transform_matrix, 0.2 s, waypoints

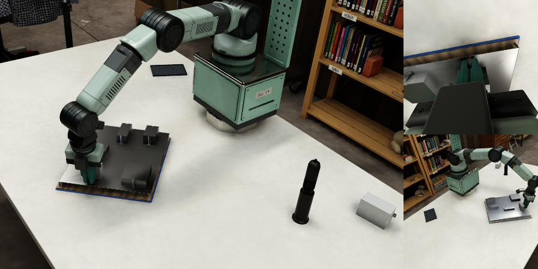R 607 62 804, -11 -10 -99, 71 -71 0, 6. Camera 1040 1033 1687, -54 -62 -57, -78 62 7
matrix: 0.700 0.705 -0.109 0.607 0.698 -0.709 -0.103 0.062 -0.150 -0.004 -0.989 0.804; gripper: 0.006

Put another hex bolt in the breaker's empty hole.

matrix: 0.701 0.705 -0.109 0.607 0.698 -0.709 -0.103 0.062 -0.150 -0.004 -0.989 0.802; gripper: 0.004
